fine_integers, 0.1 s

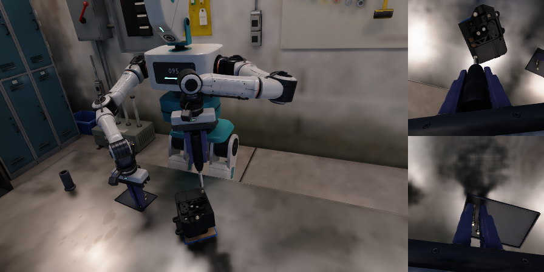R 517 -5 17, -8 0 -100, 1 -100 0, 12. L 458 239 233, 0 -1 -100, 42 -91 0, 33. Base. Camera 1073 581 703, -78 -40 -48, -41 91 -9
51712,-525,1667,-31369,-162,1318,1223,45820,23910,23262,30615,6820,-90,3259,0,0,0

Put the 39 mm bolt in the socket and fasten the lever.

51722,-531,1647,-31367,-160,1340,1223,45818,23922,23342,30618,6806,-89,28,1,3,1
